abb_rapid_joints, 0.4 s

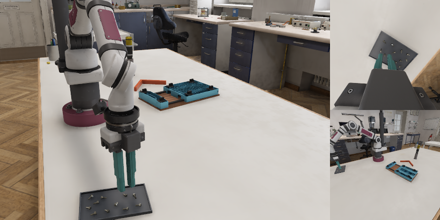R joints 89 54 76 -16 58 -31, 12 -495 803, 0 0 -100, -96 -28 0, 14. Camera -106 -1009 1186, 35 86 -38, 93 -38 0
MoveAbsJ [88.7,53.9,76.0,-16.0,58.5,-30.6], vmax, fine, tool0;
g_MoveTo 14.0;

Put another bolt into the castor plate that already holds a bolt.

MoveAbsJ [88.8,54.4,78.3,-15.0,55.1,-30.4], vmax, fine, tool0;
